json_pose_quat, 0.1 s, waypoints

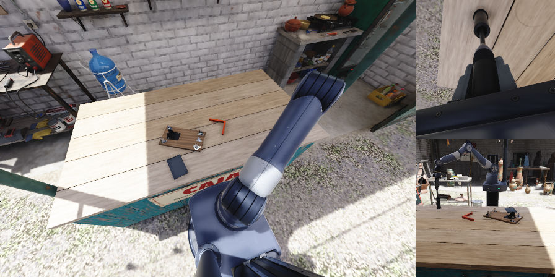R 416 -544 1006, 13 -16 -98, 80 60 0, 32. Base. Camera 9 129 1604, 54 -17 -82, -31 -95 0
{"arm": {"position": [0.416, -0.544, 1.006], "rotation": [0.093, 0.443, 0.891, -0.045], "gripper": 0.032}, "base": [0.000, 0.000, 0.000]}

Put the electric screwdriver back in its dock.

{"arm": {"position": [0.416, -0.544, 0.986], "gripper": 0.000}}
